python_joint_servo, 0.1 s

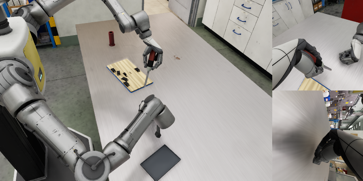R joints 35 56 -35 100 114 -63 -124, 614 -202 16, 52 52 -67, -70 71 1, 0, tips 19 45 122, 20 56 123, 7 48 69, -11 46 62. L joints 108 40 -104 99 100 -34 61, 651 -62 192, -33 -24 -91, -87 44 20, 19, tips 15 -30 134, 26 -65 134, 7 -66 134, -11 -47 60. Torso joints 626. Base. Camera 327 -848 794, 22 70 -67, 95 -30 0
right.servo_j([0.607, 0.985, -0.619, 1.754, 1.995, -1.092, -2.158])
right.gripper.move(0.000)
right.move_thumb(0.019, 0.045, 0.122)
right.move_index(0.020, 0.056, 0.123)
right.move_middle(0.007, 0.048, 0.069)
right.move_ring(-0.011, 0.046, 0.062)
left.servo_j([1.879, 0.699, -1.808, 1.734, 1.740, -0.588, 1.070])
left.gripper.move(0.019)
left.move_thumb(0.015, -0.030, 0.134)
left.move_index(0.026, -0.065, 0.134)
left.move_middle(0.007, -0.066, 0.134)
left.move_ring(-0.011, -0.047, 0.060)
torso.move(0.626)
base.move(0.000, 0.000, 0.000)

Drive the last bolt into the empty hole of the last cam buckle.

right.servo_j([0.596, 0.981, -0.615, 1.750, 1.993, -1.087, -2.177])
right.move_thumb(0.020, 0.049, 0.120)
right.move_index(0.020, 0.053, 0.121)
right.move_middle(0.007, 0.048, 0.070)
right.move_ring(-0.012, 0.046, 0.062)
left.servo_j([1.796, 0.625, -1.719, 1.556, 1.871, -0.609, 1.035])
left.gripper.move(0.004)
left.move_thumb(0.006, -0.061, 0.122)
left.move_index(0.023, -0.052, 0.129)
left.move_middle(0.006, -0.053, 0.129)
